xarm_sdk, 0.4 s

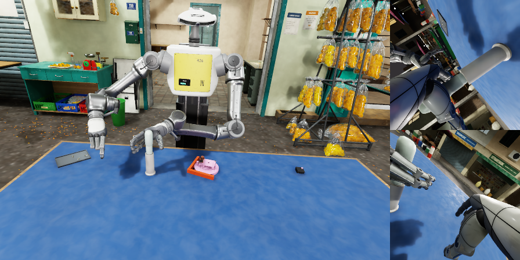R 603 -362 124, 20 7 -98, 92 33 21, 53, tips 11 3 134, 16 98 135, 7 47 80, -11 44 71. L 607 -164 153, 99 0 -16, 2 99 12, 104, tips 9 10 133, 24 -111 135, 7 -112 135, -11 -113 131. Base. Camera 1391 39 628, -90 -1 -43, -3 100 5
right.set_servo_cartesian([602.7, -361.9, 124.5, 167.9, -0.1, 109.8])
right.set_gripper_position(433)
right.move_thumb(10.9, 3.5, 133.6)
right.move_index(16.0, 98.2, 134.9)
right.move_middle(7.1, 46.8, 80.4)
right.move_ring(-10.6, 43.5, 71.1)
left.set_servo_cartesian([607.0, -164.4, 152.6, 142.9, 78.6, 142.2])
left.set_gripper_position(850)
left.move_thumb(8.7, 10.5, 132.9)
left.move_index(24.3, -110.9, 135.3)
left.move_middle(6.9, -112.1, 134.9)
left.move_ring(-11.0, -113.5, 130.9)
base.move(0.0, 0.0, 0.0)

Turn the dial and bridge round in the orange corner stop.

right.set_servo_cartesian([602.6, -362.0, 124.5, 167.9, -0.1, 109.8])
right.set_gripper_position(432)
right.move_thumb(11.0, 3.3, 133.6)
right.move_index(16.1, 97.9, 135.0)
right.move_middle(7.1, 46.8, 80.1)
right.move_ring(-10.6, 43.8, 70.4)
left.set_servo_cartesian([553.4, -164.1, 161.2, 142.6, 78.6, 142.0])
left.set_gripper_position(849)
left.move_thumb(8.3, 10.6, 133.5)
left.move_index(24.5, -112.7, 135.3)
left.move_middle(6.9, -112.3, 134.9)
left.move_ring(-11.0, -113.5, 130.8)
